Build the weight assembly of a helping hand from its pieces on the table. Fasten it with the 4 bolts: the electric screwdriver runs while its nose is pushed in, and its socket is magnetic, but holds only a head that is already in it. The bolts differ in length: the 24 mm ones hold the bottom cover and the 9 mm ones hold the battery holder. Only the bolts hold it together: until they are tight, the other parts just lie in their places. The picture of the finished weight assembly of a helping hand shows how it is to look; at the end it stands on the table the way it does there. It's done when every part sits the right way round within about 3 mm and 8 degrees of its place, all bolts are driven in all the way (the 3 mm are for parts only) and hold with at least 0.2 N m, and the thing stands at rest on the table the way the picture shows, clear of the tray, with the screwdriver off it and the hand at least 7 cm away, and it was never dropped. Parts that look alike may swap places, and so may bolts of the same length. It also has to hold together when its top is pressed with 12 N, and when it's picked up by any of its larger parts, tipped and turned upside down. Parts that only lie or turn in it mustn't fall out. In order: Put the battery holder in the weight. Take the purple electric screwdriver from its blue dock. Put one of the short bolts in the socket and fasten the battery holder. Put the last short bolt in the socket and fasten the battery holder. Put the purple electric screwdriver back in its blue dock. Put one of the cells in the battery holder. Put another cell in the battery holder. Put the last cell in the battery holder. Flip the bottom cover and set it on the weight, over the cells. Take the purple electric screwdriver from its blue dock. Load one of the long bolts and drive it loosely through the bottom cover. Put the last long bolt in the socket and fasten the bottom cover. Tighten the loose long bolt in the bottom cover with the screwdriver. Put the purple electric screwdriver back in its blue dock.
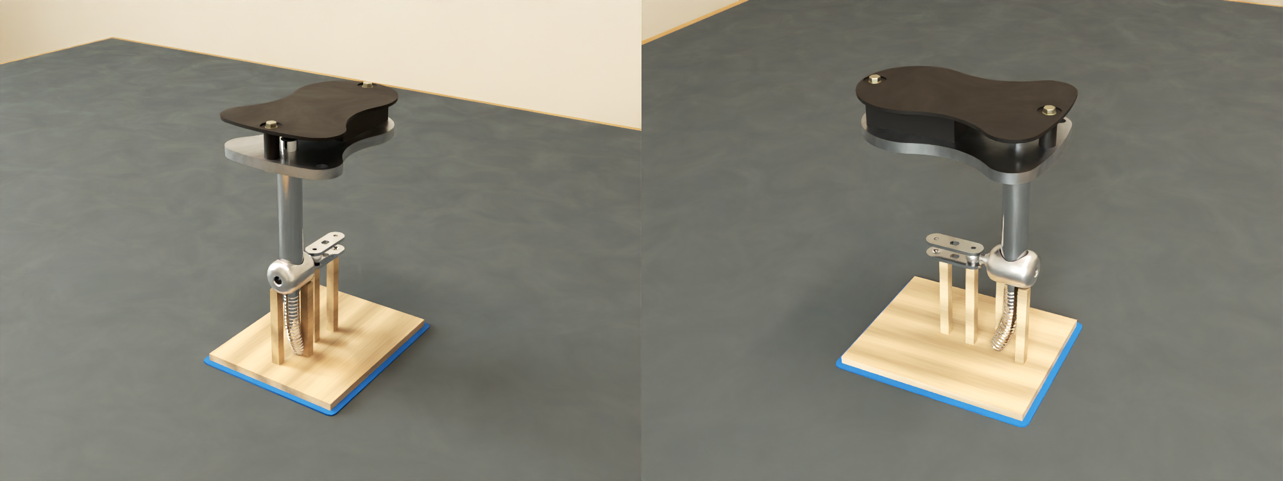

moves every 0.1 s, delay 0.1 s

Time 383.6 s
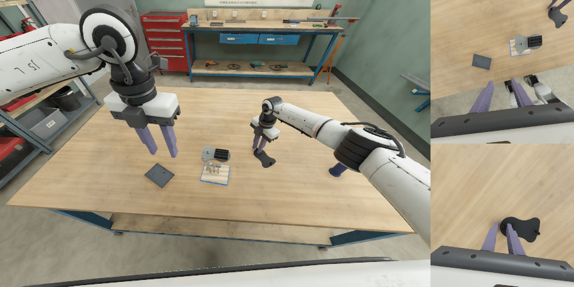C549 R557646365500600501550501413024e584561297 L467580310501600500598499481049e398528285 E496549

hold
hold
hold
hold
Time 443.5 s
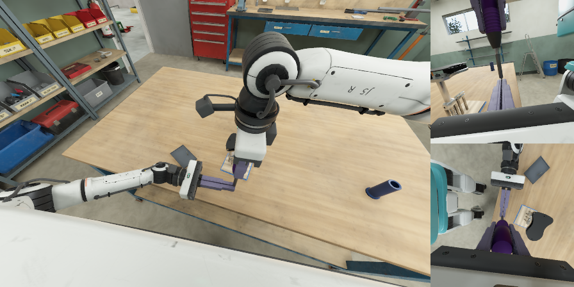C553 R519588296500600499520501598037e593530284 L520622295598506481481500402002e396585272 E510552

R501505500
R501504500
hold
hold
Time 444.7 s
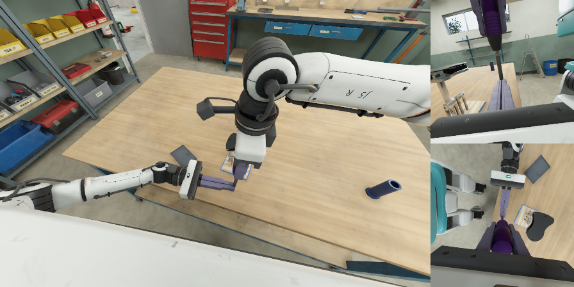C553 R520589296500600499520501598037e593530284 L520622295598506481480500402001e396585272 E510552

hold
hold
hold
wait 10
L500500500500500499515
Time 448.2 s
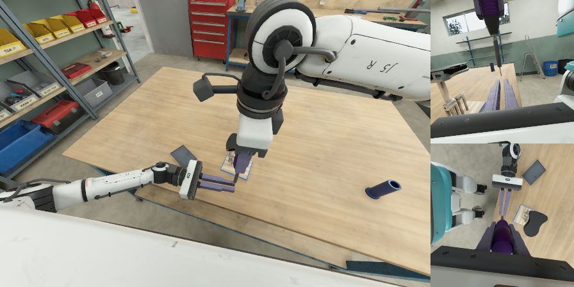C553 R519580296500600499520501598037e593525284 L520622295598505481480501402011e396585272 E510552

hold
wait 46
R501497501
R503494503
R506489508
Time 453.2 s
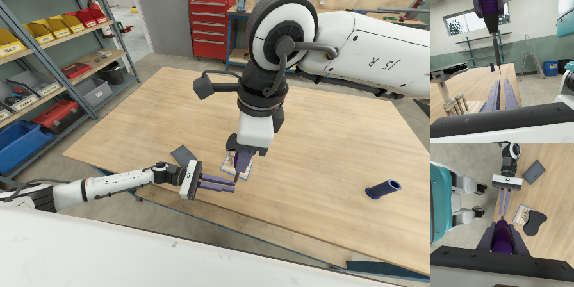C553 R520579296500600499520501598037e593524284 L520622295598505481480500402011e396585272 E510552

R509483514e505485495
R514478520e507477493
R519476527501500499500
R523478532e507480491
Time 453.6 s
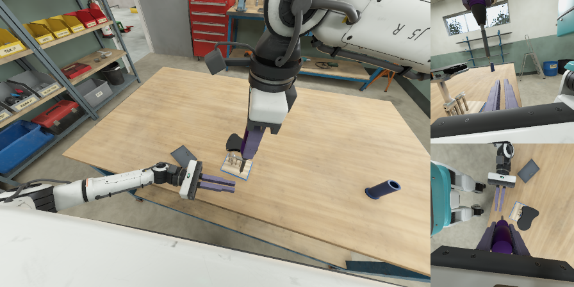C553 R525572303500600499520501598037e595520282 L520623295598505480480500402011e396586272 E510552

R525484535e506484491
R524489535
R521496530
R517501524
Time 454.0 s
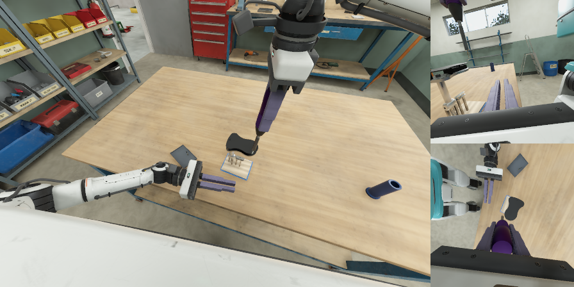C553 R536565318500600499520501598037e597513279 L520622295598505481480501402011e396585272 E510552

R512503516
R506502509
R502501504
hold
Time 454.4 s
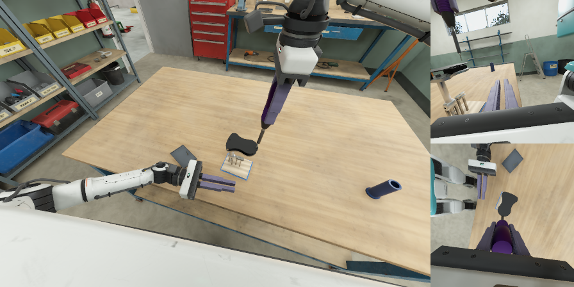C553 R540566324501600500520500598037e598515279 L520622295598505481480501402011e396585272 E510552

hold
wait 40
R500500499
R500502499
R500503499
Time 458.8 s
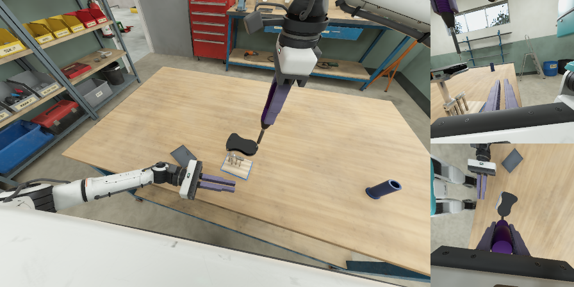C553 R540567324501600500520500598037e598515279 L520622295598505481480500402011e396585272 E510552

R500504500
R500504500
R500503500
R500501500
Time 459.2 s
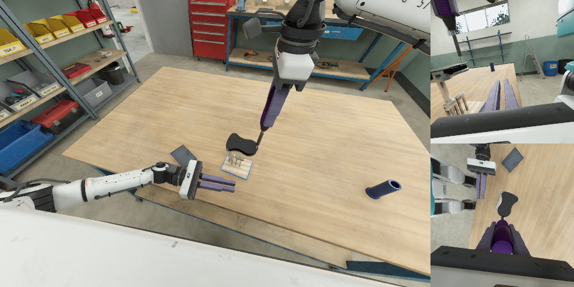C553 R540569324501600500520500598037e598516279 L520622295598505481480500402011e396585272 E510552

R500500500
R500500500
hold
R500499499
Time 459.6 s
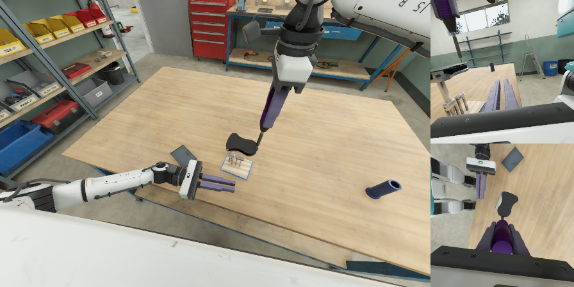C553 R540570324501600500520500598037e598517280 L520622295598505481480500402011e396585272 E510552

R500499499
hold
R500499500
R500499501
hold
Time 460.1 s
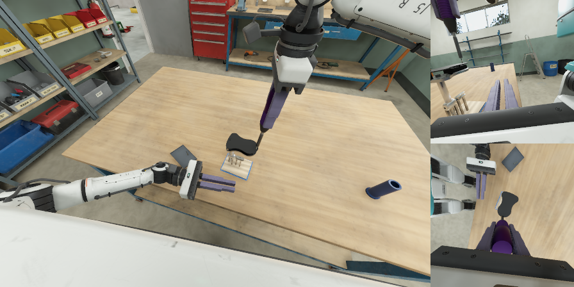C553 R540570324501600500520500598037e599517279 L520622295598505481480500402011e396585272 E510552

hold
R499499499
hold
hold
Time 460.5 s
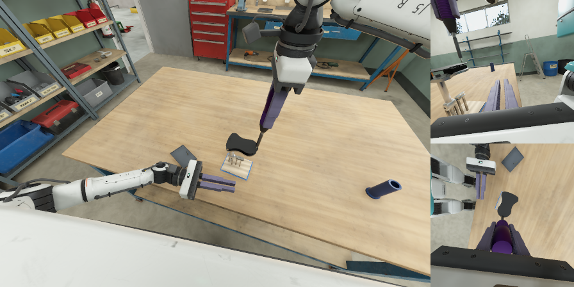C553 R540570324501600500520500598037e598517280 L520622295598505481480500402011e396585272 E510552

R500499500
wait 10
R500499500
R500501499
R500503499
R500504500
R500503500
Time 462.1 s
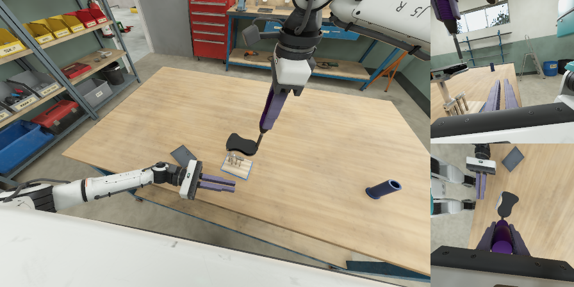C553 R540571324501600500520500598037e599517280 L520622295598505481480500402011e396585272 E510552

R500503499
R500503499
R500503500
R500503500
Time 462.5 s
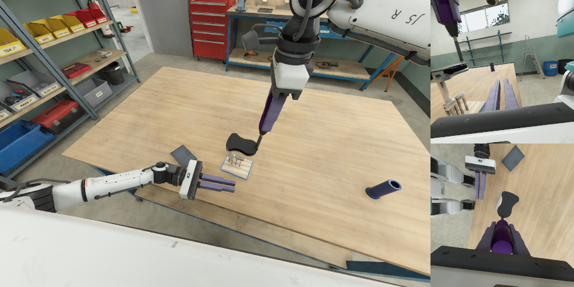C553 R540573324501600500520500598037e599518280 L520622295598505481480501402011e396585272 E510552

L500500500
hold
R499503500
R499503499
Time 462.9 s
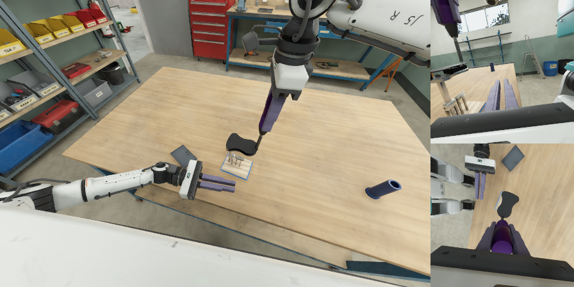C553 R540573324501600500520500598037e599518280 L520622295598505481480501402011e396585272 E510552

hold
R500503499
hold
R501503499
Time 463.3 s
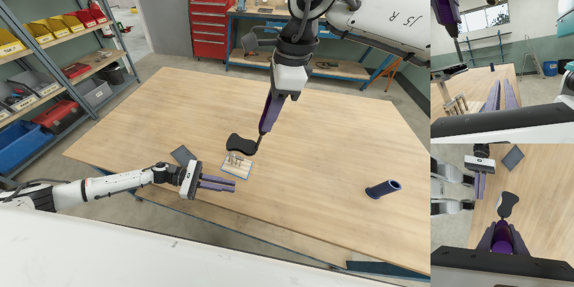C553 R540573324501600501520499598037e599518280 L520622295598505481480501402011e396585272 E510552

R501503500
hold
hold
R500503500
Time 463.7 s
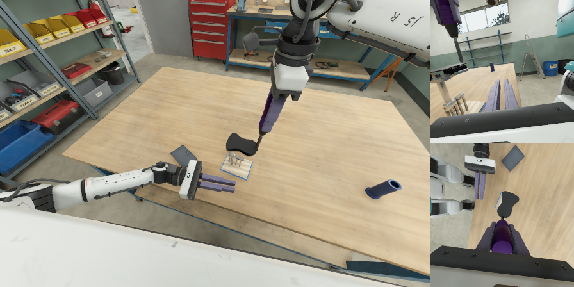C553 R540574324500600500520500598037e599519280 L520622295598505481480501402011e396585272 E510552

R499503500
hold
hold
R500504500
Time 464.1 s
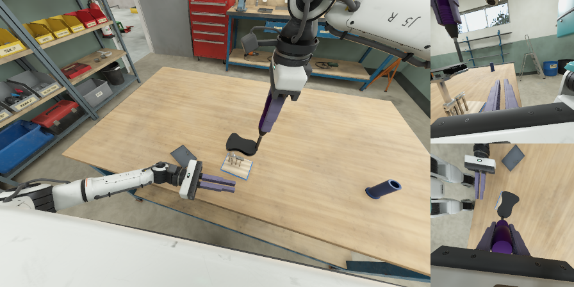C553 R540574324501600500520500598037e599518280 L520622295598505481480501402011e396585272 E510552

R500505500
hold
hold
hold
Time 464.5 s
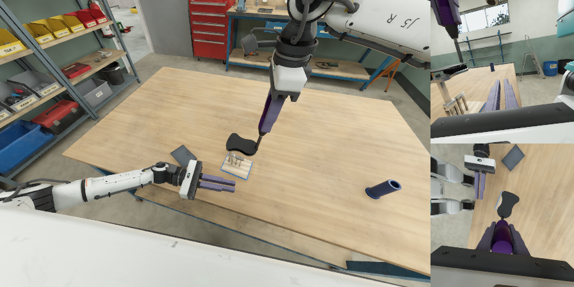C553 R540574324501600500520500598037e599519280 L520622295598505481480501402011e396585272 E510552

hold
hold
hold
hold
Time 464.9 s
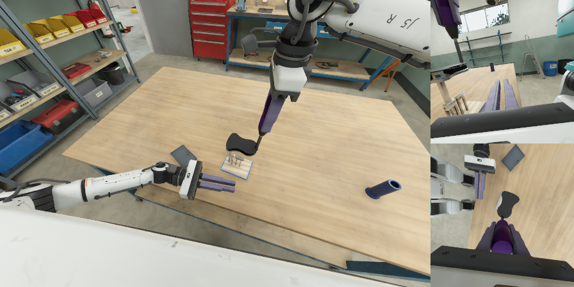C553 R540574324501600500520500598037e599519280 L520622295598505481480501402011e396585272 E510552

hold
hold
hold
hold
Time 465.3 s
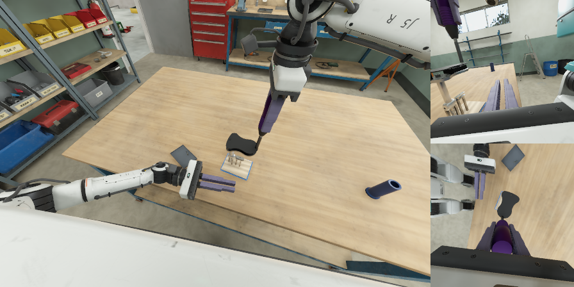C553 R540574324501600500520500598037e599519280 L520622295598505481480501402011e396585272 E510552

hold
hold
R500501500
R500499500
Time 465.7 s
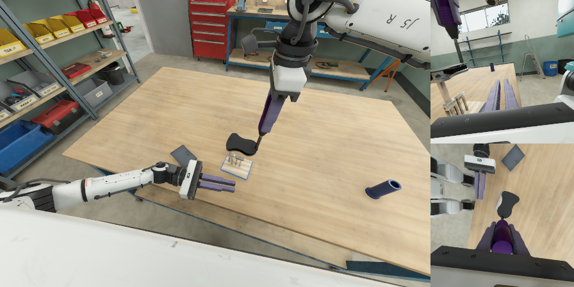C553 R540574324501600500520500598037e599519280 L520622295598505481480501402011e396585272 E510552

R500498500
hold
R500498499
hold
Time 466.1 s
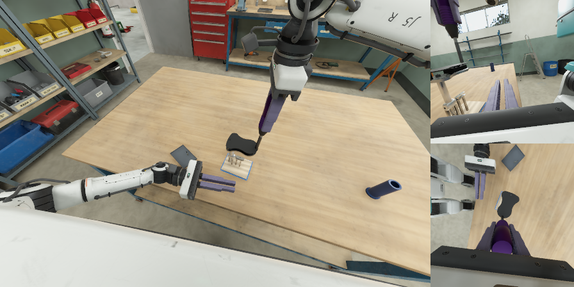C553 R540574324501600500520500598037e599518280 L520622295598505481480500402011e396585272 E510552

hold
hold
hold
hold
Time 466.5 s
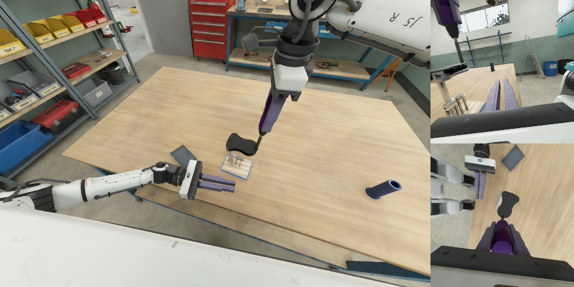C553 R540574324501600500520500598037e599518280 L520621295598505481480500402011e396585272 E510552

hold
hold
hold
hold
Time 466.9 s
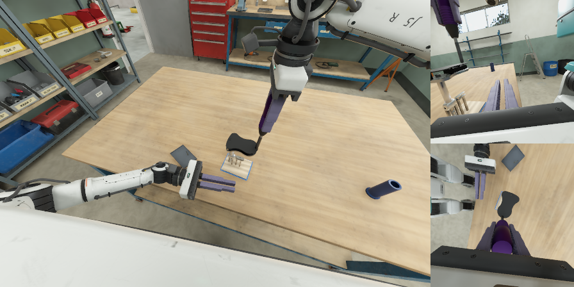C553 R540574324501600500520500598037e599519280 L520622295598505481480500402011e396585272 E510552

hold
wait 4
R500497500
R500496500
R500493500
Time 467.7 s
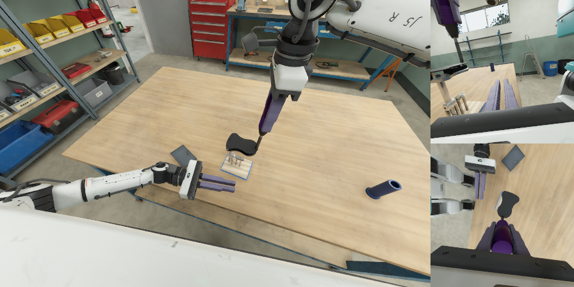C553 R540574324501600500520500598037e599518280 L520622295598505481480500402011e396585272 E510552

R500491499
R500490499
R500488500
R499489500
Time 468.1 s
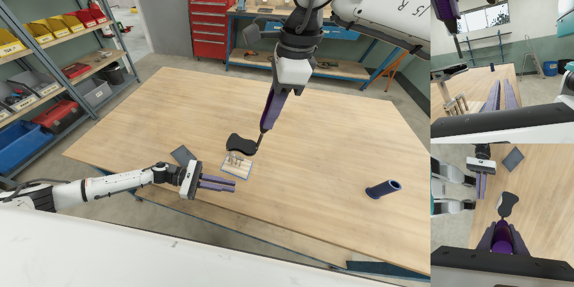C553 R540570324501600500520500598037e599517279 L520622295598505481480500402011e396585272 E510552

R499492500
R500495500
hold
hold
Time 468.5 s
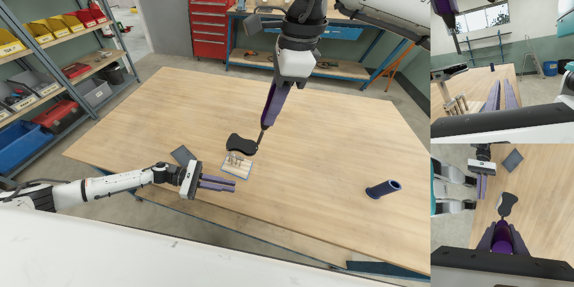C553 R540567324501600500520500598037e598515279 L520622295598505481480500402011e396585272 E510552

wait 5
L500500500500500501503
L498501503501500502500
L494502507504500504500
L488504514508501509500
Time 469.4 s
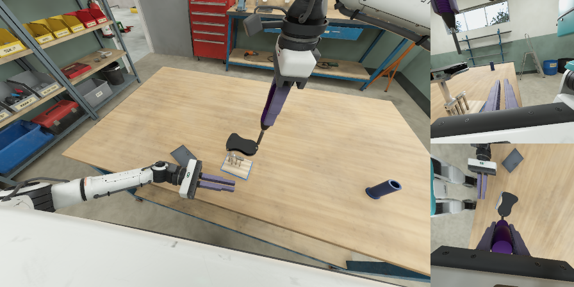C553 R540567324501600500520500598037e598515279 L520622296598507481480501402012e396585272 E510552

L482506520512502514495e489470519
L476508527516504519500
L470510533519506524500
L467510537520507526504
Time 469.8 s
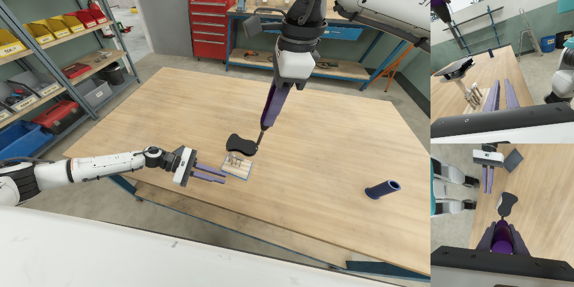C553 R540568324501600500520500598037e598516280 L511626306592534481474516405014e391574280 E510552

L464508539520509526500
L462508539519511527500
L461509540518512528500
L462510540516513528500
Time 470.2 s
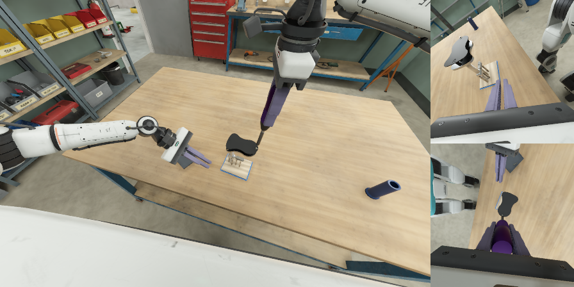C553 R540568324501600500520500598037e598516280 L495629324568572485452529418008e391556290 E510552

L462512538514514528500
L462514536513516528500
L463516535511516527500
L468515531509515525500
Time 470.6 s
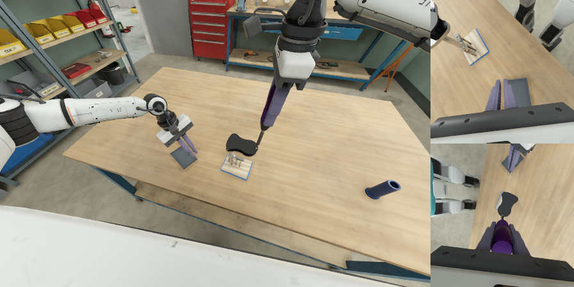C553 R540568324501600500520500598037e598516280 L478635341531595493425519437008e399548299 E510552

L474514526507513521500e529493517
L482511518504510516500
L488508511502506510500
L494505505501503505500
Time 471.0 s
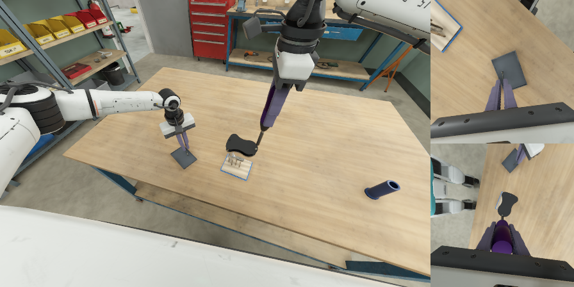C553 R540569324501600500520500598037e598516280 L467640352502600499412501452008e411546306 E510552

L498502501501501502500
hold
hold
hold
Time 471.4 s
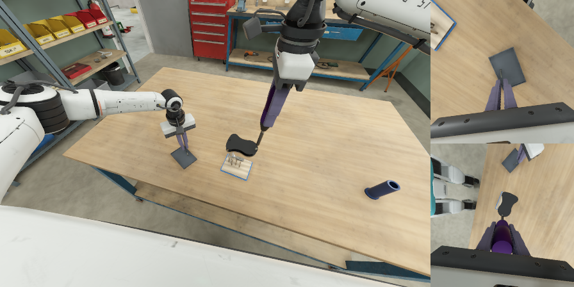C553 R540568324501600500520500598037e598516280 L466641353499600500412499453008e413546307 E510552

L500500500
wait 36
L500500500500500500526
L500500499500497501500
L500499498500492502500
L501497497499486502500
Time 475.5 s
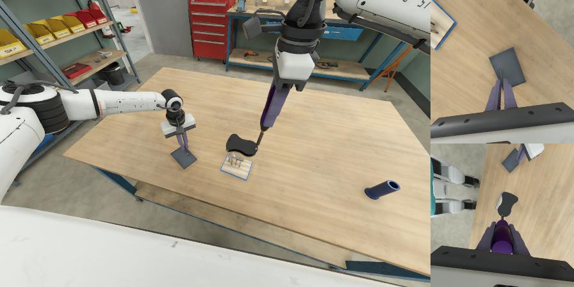C553 R540568324501600500520500598037e598516280 L466641353499600500413499452009e413546307 E510552

L501496497499479503500
L500495496499472505500
L500494494500467506500
L501495493500465507500
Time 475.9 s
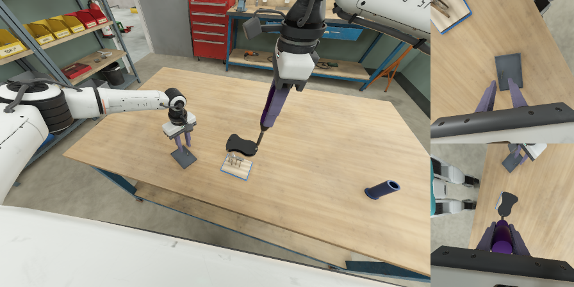C553 R540568324501600500520500598037e598516280 L466639351494600497432494427034e415545308 E510552

L500496494501464507500
L500499495502464508500
L500503495502464508500
L501506495503466508500e514501504
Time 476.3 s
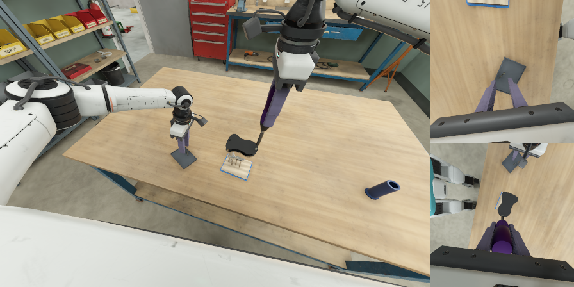C553 R540568324501600500520500598037e598516280 L466638348486599493481491402034e420545310 E510552

L500507496504468508500
L500507497504473507500
L499508498503479505500
L499508499502487503500
